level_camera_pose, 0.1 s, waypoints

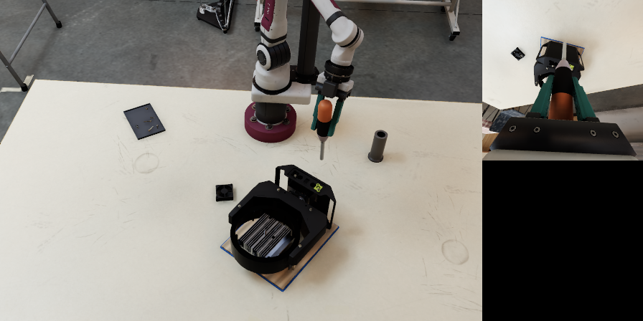R 203 979 1020, -17 94 -30, 86 -1 -51, 35. Camera 1267, 0 73 68, 100 0 0
R551745505483594470586499449035

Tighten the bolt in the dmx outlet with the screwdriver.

R547743502487593465592499462025
